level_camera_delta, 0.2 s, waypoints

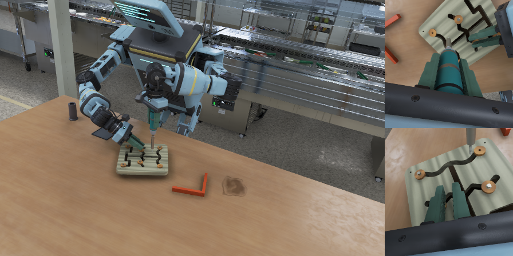R -148 757 1120, 81 58 -7, -9 0 -100, 13. L -93 606 1069, 0 100 0, -66 0 75, 30. Base. Camera 838, 5 50 87, 99 -11 0

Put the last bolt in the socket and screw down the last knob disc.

R500500500500500500500 L528510474500467500471 B500500500
